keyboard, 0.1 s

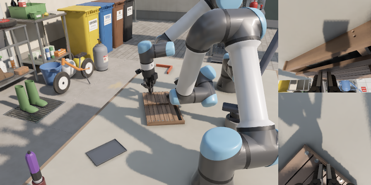R 60 641 1255, 14 98 14, 65 -19 73, 5. L 169 643 1179, -58 68 45, -61 1 -80, 8. Camera 1454, -1 47 88, 100 2 0

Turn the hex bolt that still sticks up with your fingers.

R> x5
